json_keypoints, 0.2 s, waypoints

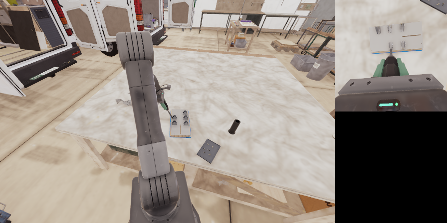R 592 -84 153, -2 -38 -92, -99 16 -5, 33. Base. Camera -86 -11 736, 73 -10 -68, -13 -99 0
{"arm": {"points": [593.8, -38.2, 264.0, 617.9, -88.4, 154.5, 565.9, -79.9, 151.8]}, "base": [0.0, 0.0, 0.000]}

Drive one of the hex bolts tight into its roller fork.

{"arm": {"points": [592.7, -38.7, 263.7, 611.9, -87.2, 153.5, 569.8, -80.3, 151.4]}, "base": [0.1, 0.2, 0.000]}
